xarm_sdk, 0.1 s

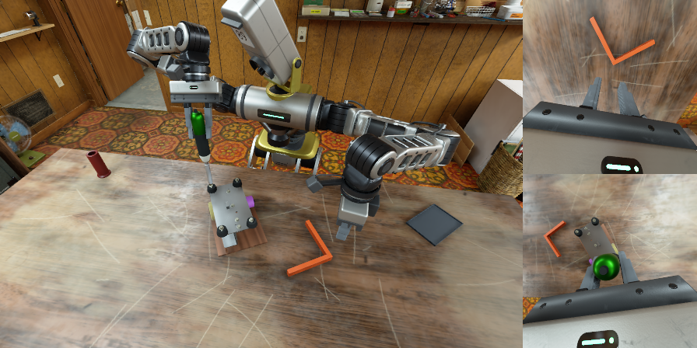R 401 -99 303, 40 15 -90, 35 -94 0, 31. L 460 280 170, 0 0 -100, -100 0 0, 30. Base. Camera 822 219 635, -69 -26 -68, -34 94 -1
right.set_servo_cartesian([401.5, -98.6, 303.4, 180.0, -25.6, 20.4])
right.set_gripper_position(240)
left.set_servo_cartesian([459.8, 279.9, 170.3, 179.9, -0.1, -90.0])
left.set_gripper_position(236)
base.move(0.0, 0.0, 0.0)

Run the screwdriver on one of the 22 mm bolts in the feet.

right.set_servo_cartesian([398.4, -100.8, 296.4, 179.6, -25.1, 20.0])
right.set_gripper_position(4)
left.set_servo_cartesian([459.7, 279.6, 170.4, 179.9, -0.1, -90.0])
base.move(-0.2, 0.0, 0.0)
